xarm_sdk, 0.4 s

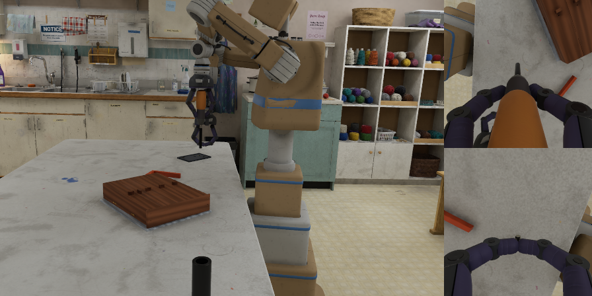R 323 -84 129, 2 -7 -100, -94 -33 0, 0, tips 0 -7 130, 0 6 130. L 312 92 296, 0 0 -100, 92 38 0, 23, tips 0 20 146, 0 -20 145. Base. Camera 56 1544 506, 11 -97 -23, -99 -12 3
right.set_servo_cartesian([323.2, -83.8, 128.6, -180.0, -4.2, -70.6])
right.set_gripper_position(0)
right.move_thumb(0.0, -6.8, 129.8)
right.move_index(0.0, 6.0, 130.5)
left.set_servo_cartesian([311.6, 91.5, 296.0, -179.9, -0.3, 112.6])
left.set_gripper_position(158)
left.move_thumb(0.0, 19.8, 145.7)
left.move_index(0.0, -20.2, 145.5)
base.move(0.0, 0.0, 0.0)

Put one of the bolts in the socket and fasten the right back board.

right.set_servo_cartesian([321.1, -70.7, 131.2, -180.1, -4.3, -88.7])
right.move_thumb(0.0, -2.8, 126.9)
right.move_index(0.0, -2.0, 124.5)
left.set_servo_cartesian([312.6, 91.7, 298.5, -179.9, -0.3, 112.6])
left.set_gripper_position(57)
left.move_thumb(0.0, -7.3, 132.7)
left.move_index(0.0, 20.5, 120.7)
